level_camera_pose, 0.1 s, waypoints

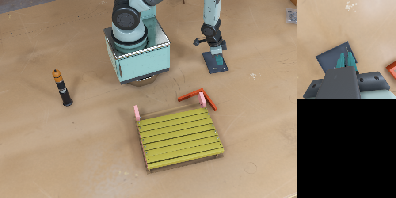R 293 1161 1140, 28 96 -2, -9 0 -100, 12. Camera 1219, -4 78 62, 100 5 0
R573790535528596498491500400012

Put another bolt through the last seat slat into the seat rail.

R571792535547588496492500400012
